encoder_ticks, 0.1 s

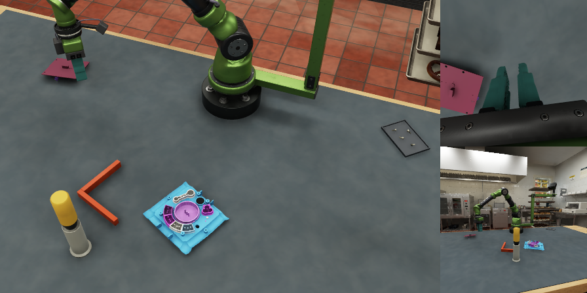R joints 54 33 -29 99 9 69 -64, 131 -403 79, 11 9 -99, 76 64 15, 17. Camera 990 333 993, -61 -23 -76, -35 94 0
2657,2427,1713,3177,2145,2829,1316,17

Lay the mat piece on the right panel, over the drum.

2667,2527,1606,3072,2220,2921,1305,17
